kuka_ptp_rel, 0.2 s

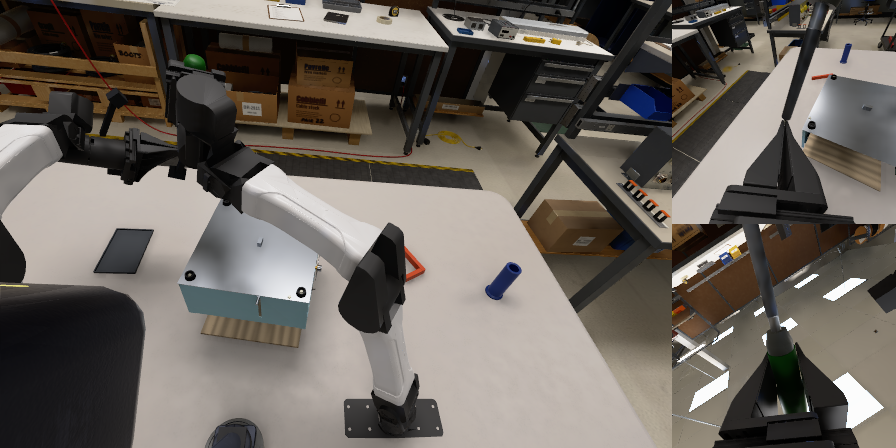R joints 57 23 60 -9 131 5, 462 119 1210, 94 26 21, -31 92 25, 29. L joints -6 11 85 48 28 112, 477 173 1075, 37 -85 -38, -92 -27 -28, 1. Camera -126 -86 1497, 70 -11 -71, -4 -99 12

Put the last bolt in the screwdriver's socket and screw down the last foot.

R: PTP_REL {A1 -0.02, A2 0.03, A3 -0.17, A4 0.22, A5 -0.02, A6 -0.02}
R: GRIP(19.1)
L: PTP_REL {A1 0.05, A2 -0.05, A3 0.08, A4 -0.20, A5 -0.01, A6 0.11}
L: GRIP(0.0)
